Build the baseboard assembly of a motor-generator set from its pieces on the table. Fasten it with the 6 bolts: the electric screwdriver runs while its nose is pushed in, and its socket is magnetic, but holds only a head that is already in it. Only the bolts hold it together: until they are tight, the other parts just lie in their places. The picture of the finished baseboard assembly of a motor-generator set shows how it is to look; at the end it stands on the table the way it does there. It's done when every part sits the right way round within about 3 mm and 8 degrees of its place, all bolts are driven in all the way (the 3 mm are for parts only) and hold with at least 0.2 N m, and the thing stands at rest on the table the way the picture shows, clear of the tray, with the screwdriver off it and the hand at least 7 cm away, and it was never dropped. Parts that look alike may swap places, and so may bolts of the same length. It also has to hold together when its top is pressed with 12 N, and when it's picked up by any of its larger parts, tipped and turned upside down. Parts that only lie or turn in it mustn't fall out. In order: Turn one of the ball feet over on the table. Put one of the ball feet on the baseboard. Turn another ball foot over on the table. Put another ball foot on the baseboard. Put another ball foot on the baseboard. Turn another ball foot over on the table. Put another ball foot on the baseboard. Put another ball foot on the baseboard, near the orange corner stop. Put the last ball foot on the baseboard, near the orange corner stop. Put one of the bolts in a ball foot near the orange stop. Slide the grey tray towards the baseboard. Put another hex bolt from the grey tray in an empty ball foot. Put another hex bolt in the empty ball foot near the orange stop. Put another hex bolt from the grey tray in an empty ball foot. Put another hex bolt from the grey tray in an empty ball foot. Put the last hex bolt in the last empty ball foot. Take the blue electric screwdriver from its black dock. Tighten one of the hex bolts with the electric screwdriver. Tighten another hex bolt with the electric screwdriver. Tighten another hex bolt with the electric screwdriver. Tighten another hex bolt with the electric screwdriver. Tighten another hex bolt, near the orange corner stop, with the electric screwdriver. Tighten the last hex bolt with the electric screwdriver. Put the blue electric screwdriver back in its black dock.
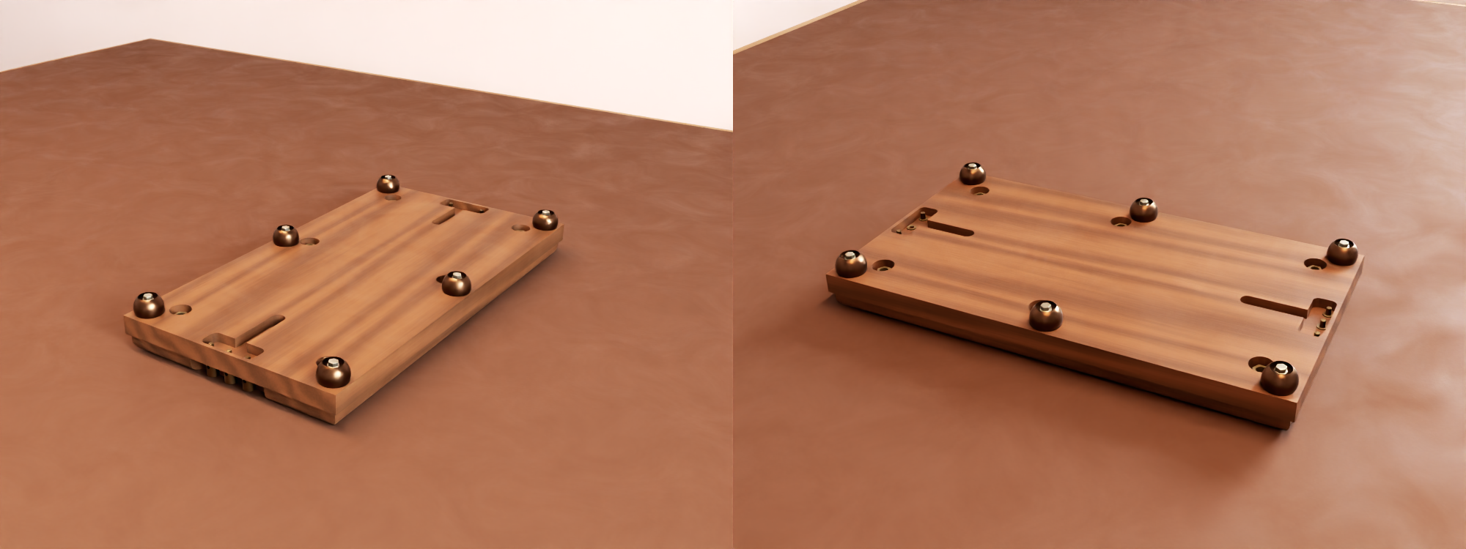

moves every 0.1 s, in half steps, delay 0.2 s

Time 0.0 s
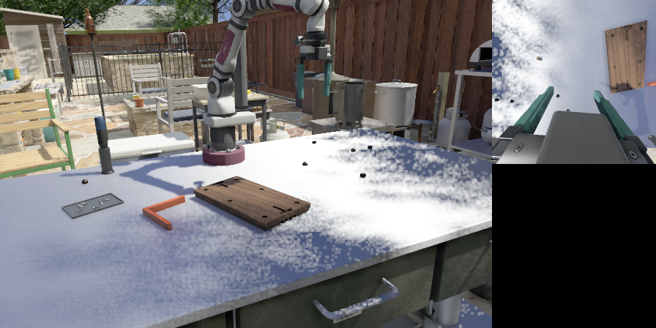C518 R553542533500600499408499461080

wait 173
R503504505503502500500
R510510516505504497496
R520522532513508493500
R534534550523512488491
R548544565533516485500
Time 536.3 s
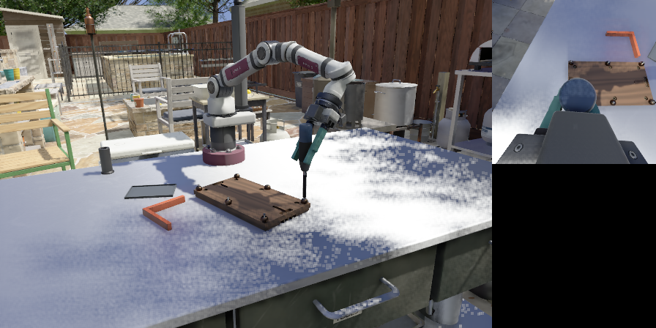C518 R534575476453582467442499581034

hold
hold
hold
hold
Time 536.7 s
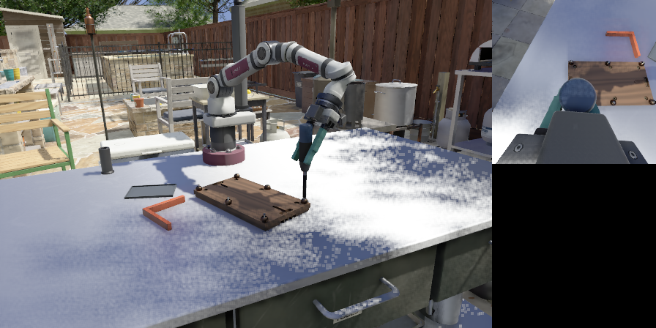C518 R534575476452581467442499581034

R498506499
hold
R498504499
R500500500
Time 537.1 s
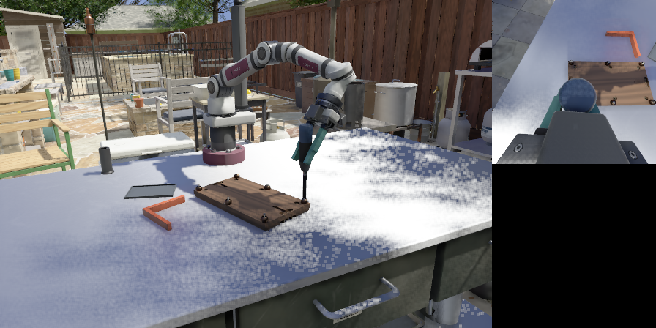C518 R534575476453582467442499581034

R500498500
R500498500
hold
hold
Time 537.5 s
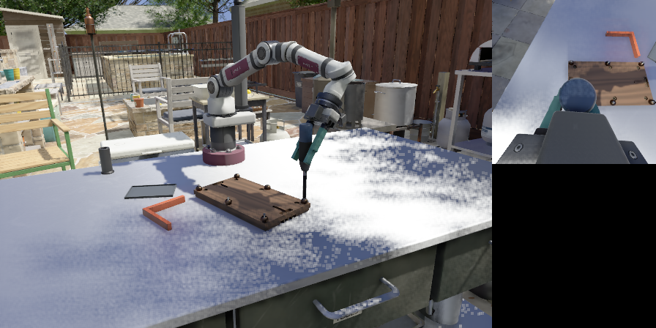C518 R534575476452581467442499581034

R500498500
hold
hold
hold
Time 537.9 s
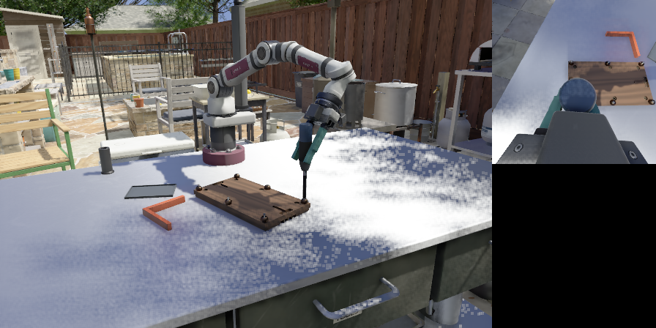C518 R534575476453582467442499581034

hold
hold
hold
hold
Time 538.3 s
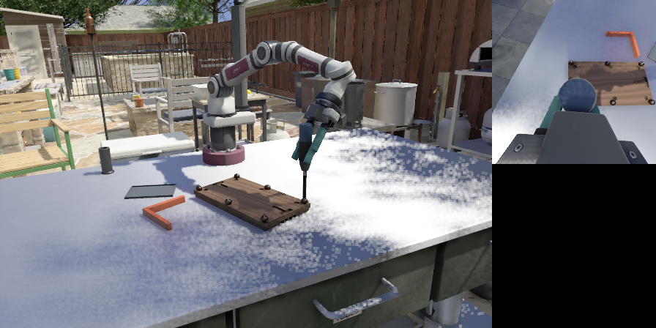C518 R534575476453581467442499581034

hold
R500500500
R500502500
R500504500
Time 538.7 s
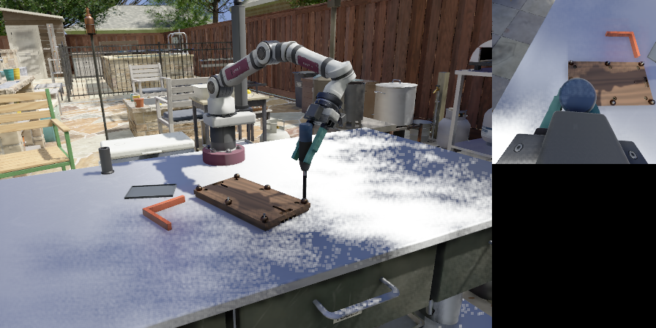C518 R534575476453582467442499581034

R500508500
R500510500
hold
hold
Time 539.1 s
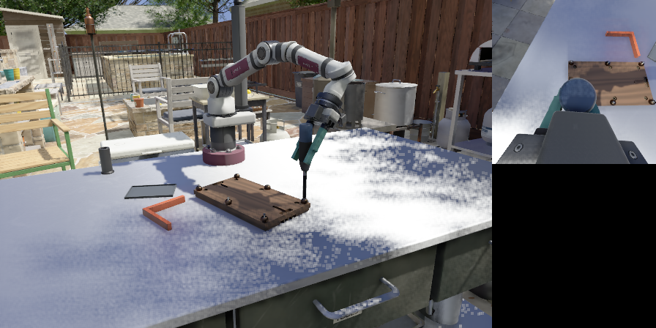C518 R534575476452581467442499581034

hold
hold
R498506499
hold
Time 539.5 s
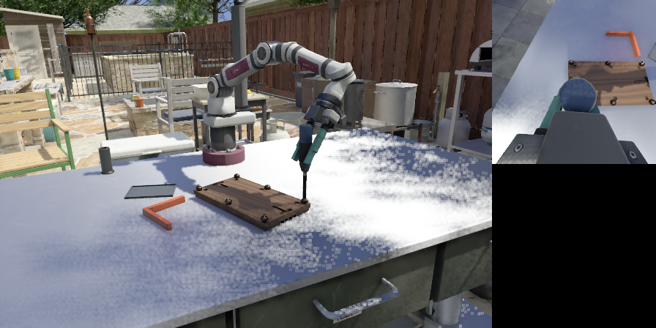C518 R534575476452581467442499581034

hold
R500506500
R500508500
hold
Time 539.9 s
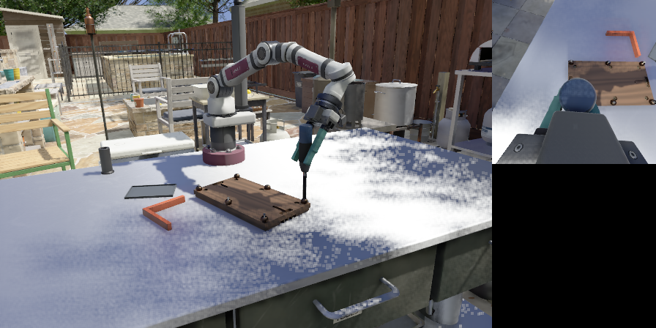C518 R534576476453582467442499581034

hold
hold
hold
hold
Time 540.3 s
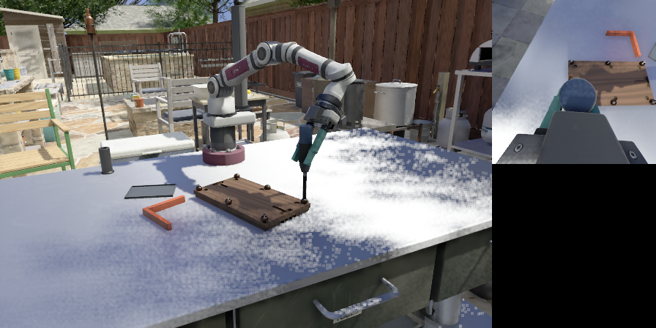C518 R534576476452581467442499581034

R500506500
R500508500
hold
hold
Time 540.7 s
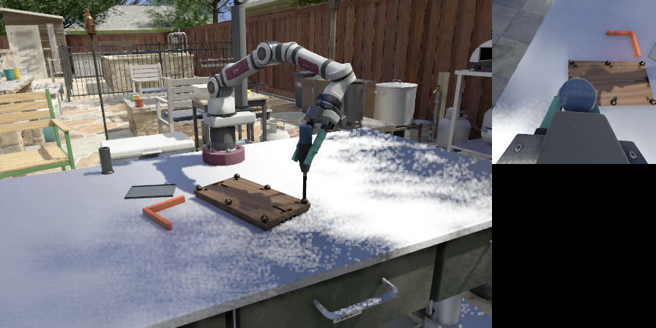C518 R534576476452581467442499581034

hold
hold
hold
hold
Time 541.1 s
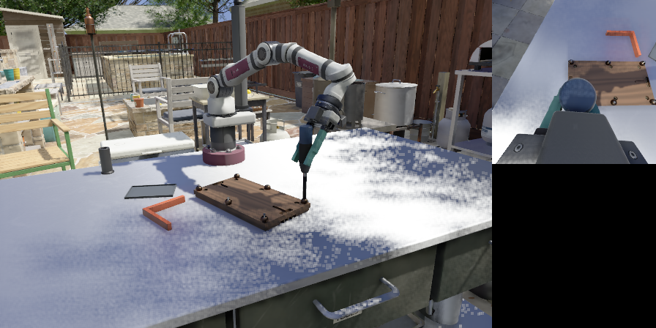C518 R534576476452581467442499581034

hold
R498508499
hold
hold
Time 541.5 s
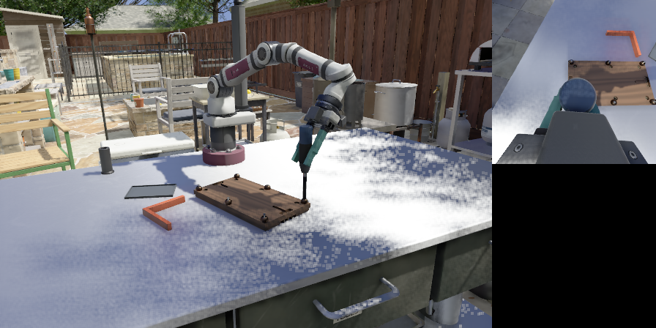C518 R534576476452581467442499581034

hold
hold
hold
hold
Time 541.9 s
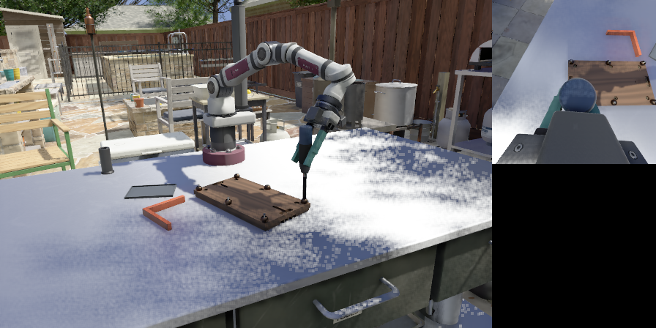C518 R534576476453582467442499581034

hold
R500506500
hold
R500508500
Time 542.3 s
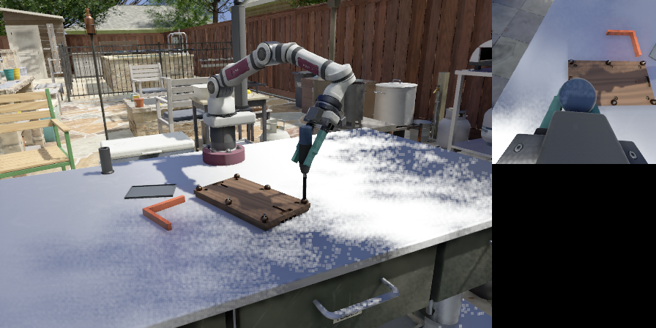C518 R534577476453582467442499581034

hold
hold
hold
hold
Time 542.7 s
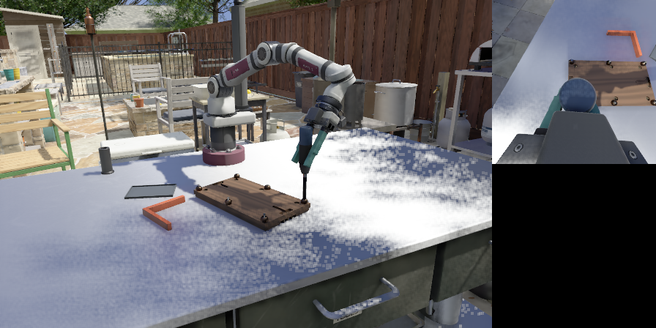C518 R534577476453581466441499581034

hold
hold
hold
R498504499
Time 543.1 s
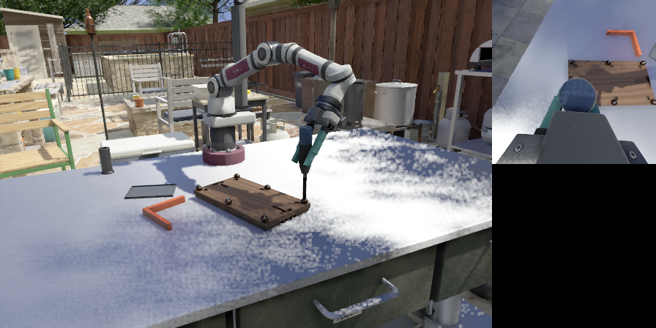C518 R534577476452581467442499581034

R498502499
R500500500
R500500500
R500500500
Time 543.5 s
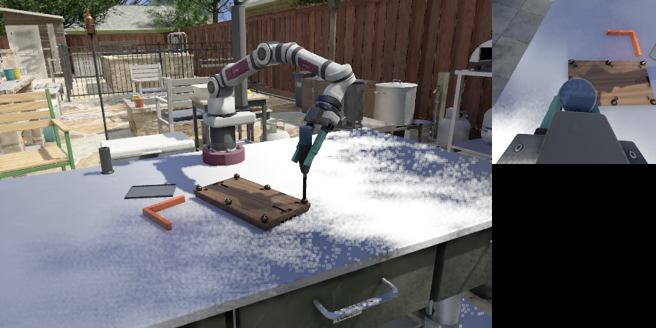C518 R534576476453582467442499581034

hold
hold
R500502500
hold
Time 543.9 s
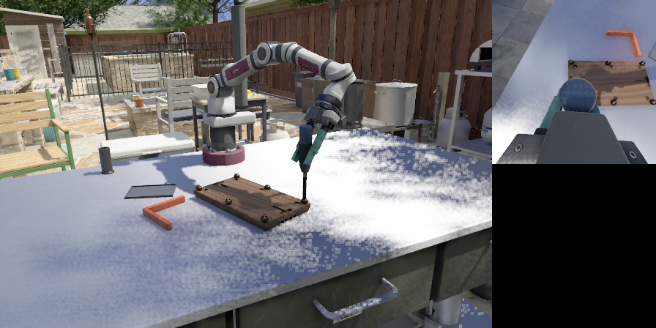C518 R534576476452581467442499581034

hold
hold
hold
hold
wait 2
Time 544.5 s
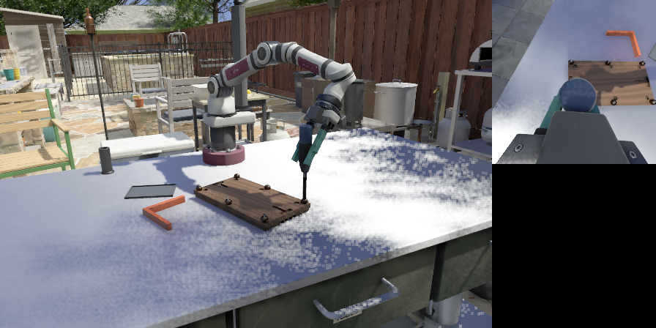C518 R534576476452581467442499581034

hold
hold
hold
hold
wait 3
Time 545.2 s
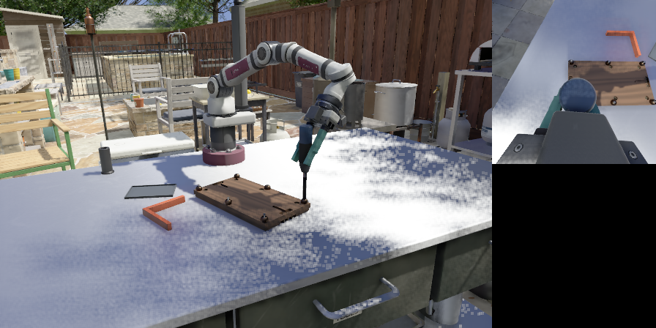C518 R534576476452581467442499581034

hold
hold
hold
hold
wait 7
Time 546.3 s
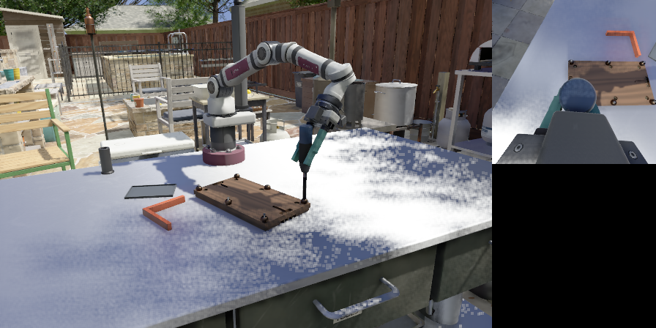C518 R534576476452581467442499581034

hold
hold
hold
hold
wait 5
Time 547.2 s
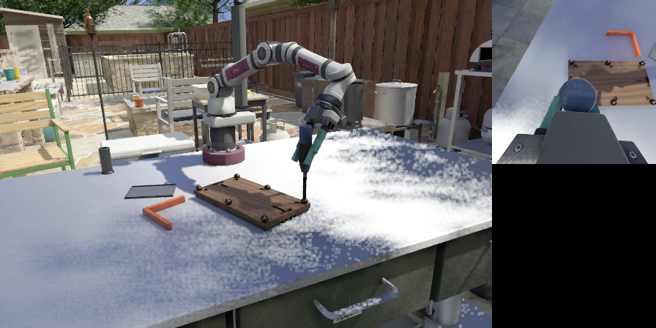C518 R534576476452581467442499581034

hold
hold
hold
hold
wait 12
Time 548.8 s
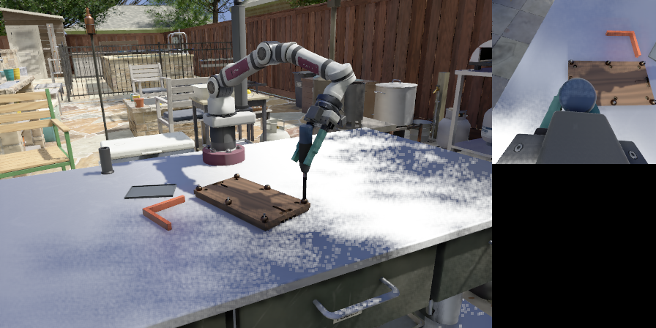C518 R534576476452581467442499581034

hold
hold
hold
hold
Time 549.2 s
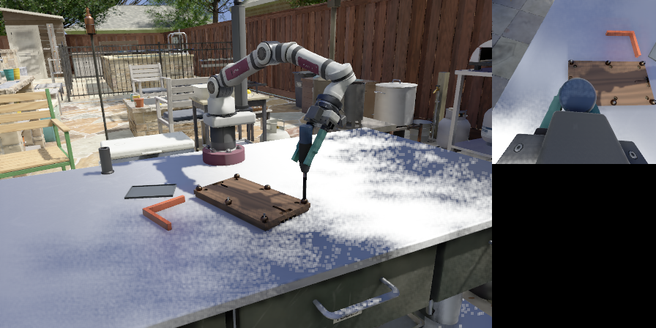C518 R534576476452581467442499581034

hold
hold
hold
hold
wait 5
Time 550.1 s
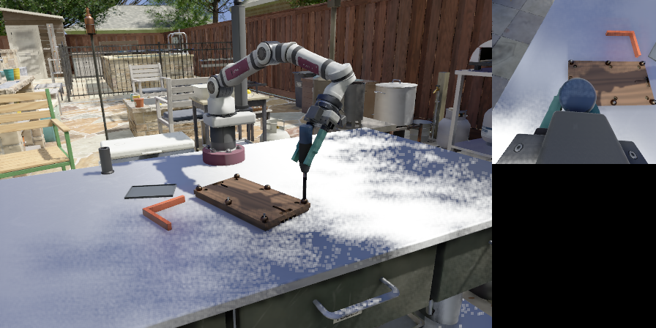C518 R534576476452581467442499581034

hold
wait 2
R500492500
R500480497
R490462490500496500500
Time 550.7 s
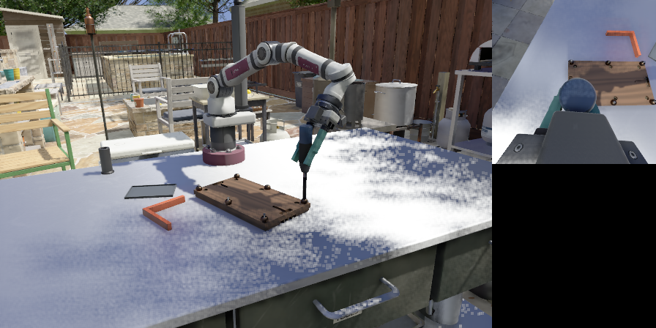C518 R534576476452581467442499581034

R475452477500492500500
R454462458500486500500
R435480440500480500500
R424492431499478502500
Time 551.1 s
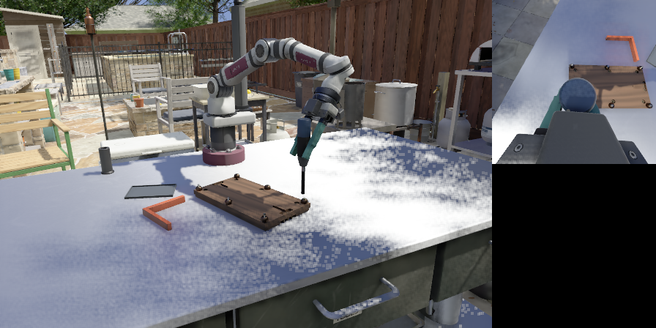C518 R531569472454582465439499579034

R420496430499476502500
R426496432498478499500
R431500436498480499500
R450506454497486500500
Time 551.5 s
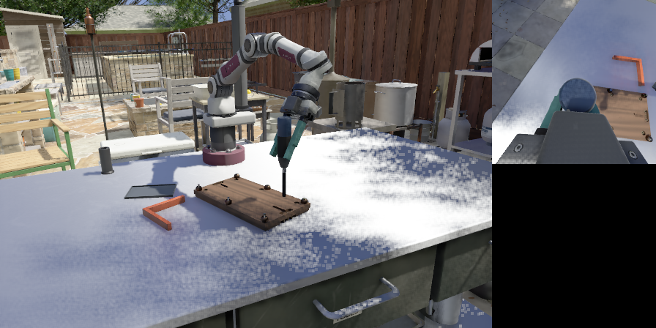C518 R517568460459581459428499570034

R472514475499492502500
R490514490500496500500
hold
hold
